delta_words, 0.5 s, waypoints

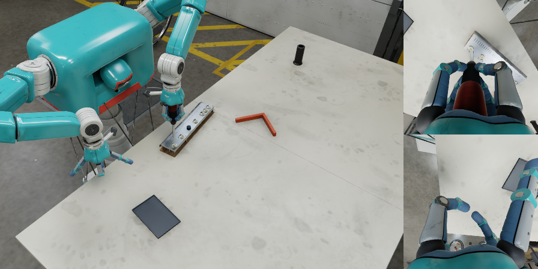R -326 952 804, 0 100 1, 26 1 -97, 10, tips 0 -12 111, 97 0 108, 0 12 111, -93 0 111. L -100 903 1019, -2 100 -3, -78 1 63, 22, tips 0 19 121, 18 0 122, 0 -17 122, -18 0 121. Base. Camera 1091, 0 70 71, 100 0 0

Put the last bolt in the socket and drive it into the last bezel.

R away 1 tipaway 0t500500500i500500500m500500500r497500497 L down 7 away 1 close 15t499479487i470503480m495530479r534502475 B500500500
